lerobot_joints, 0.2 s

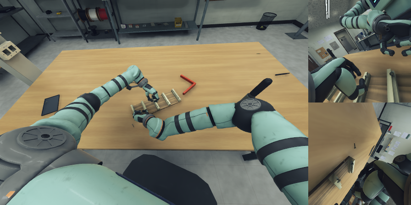R joints 89 3 -107 92 1 -51 43, 377 244 67, 83 38 -42, -46 88 -11, 4, tips 15 27 91, 15 52 92, 5 36 62. L joints 43 44 -32 68 146 -106 -42, 467 206 46, -29 -30 -91, 4 95 -32, 3, tips 15 -28 90, 16 -51 91, 5 -37 62. Torso joints 228. Base. Head 23 48. Camera 141 35 580, 50 26 -83, 39 -92 -6
{"right_j1.pos": 89.1, "right_j2.pos": 2.7, "right_j3.pos": -106.7, "right_j4.pos": 92.1, "right_j5.pos": 1.0, "right_j6.pos": -50.9, "right_j7.pos": 42.6, "right_grip.pos": 5, "right_thumb_x.pos": 14.8, "right_thumb_y.pos": 27.4, "right_thumb_z.pos": 90.5, "right_index_x.pos": 15.4, "right_index_y.pos": 51.7, "right_index_z.pos": 91.9, "right_middle_x.pos": 5.4, "right_middle_y.pos": 36.4, "right_middle_z.pos": 62.3, "left_j1.pos": 43.2, "left_j2.pos": 43.8, "left_j3.pos": -31.6, "left_j4.pos": 68.1, "left_j5.pos": 145.7, "left_j6.pos": -106.1, "left_j7.pos": -42.2, "left_grip.pos": 4, "left_thumb_x.pos": 15.1, "left_thumb_y.pos": -27.8, "left_thumb_z.pos": 90.0, "left_index_x.pos": 15.5, "left_index_y.pos": -50.9, "left_index_z.pos": 91.2, "left_middle_x.pos": 5.4, "left_middle_y.pos": -36.8, "left_middle_z.pos": 62.2, "t1.pos": 228.1, "forward.pos": 0.0, "left.pos": 0.0, "turn_left.pos": 0.0, "pan.pos": 23.1, "tilt.pos": 48.0}

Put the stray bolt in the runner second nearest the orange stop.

{"right_j1.pos": 89.1, "right_j2.pos": 2.8, "right_j3.pos": -106.6, "right_j4.pos": 92.3, "right_j5.pos": 0.9, "right_j6.pos": -51.1, "right_j7.pos": 42.6, "right_grip.pos": 5, "right_thumb_x.pos": 14.9, "right_thumb_y.pos": 27.2, "right_thumb_z.pos": 90.5, "right_index_x.pos": 15.4, "right_index_y.pos": 51.7, "right_index_z.pos": 91.9, "right_middle_x.pos": 5.4, "right_middle_y.pos": 36.5, "right_middle_z.pos": 61.5, "left_j1.pos": 43.2, "left_j2.pos": 43.8, "left_j3.pos": -31.5, "left_j4.pos": 68.3, "left_j5.pos": 145.6, "left_j6.pos": -106.0, "left_j7.pos": -42.2, "left_grip.pos": 4, "left_thumb_x.pos": 15.1, "left_thumb_y.pos": -27.8, "left_thumb_z.pos": 90.0, "left_index_x.pos": 15.5, "left_index_y.pos": -50.8, "left_index_z.pos": 91.1, "left_middle_x.pos": 5.3, "left_middle_y.pos": -37.1, "left_middle_z.pos": 61.6, "t1.pos": 228.1, "forward.pos": -6.9, "left.pos": -14.7, "turn_left.pos": 5.0, "pan.pos": 23.1, "tilt.pos": 48.0}
